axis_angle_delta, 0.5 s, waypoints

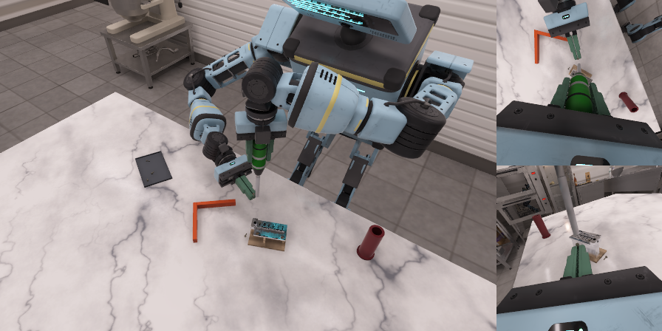R 506 -65 89, 34 92 -17, 94 -34 1, 2. L 516 -39 265, 0 -1 -100, -67 75 0, 35. Base. Camera 990 261 798, -58 -40 -71, -58 81 1

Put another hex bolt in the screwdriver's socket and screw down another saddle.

right position: 0.2 1.2 0.2; gripper: 0.0
left position: 0.0 0.0 0.1; gripper: 0.0
base: 0.0 0.0 0.0
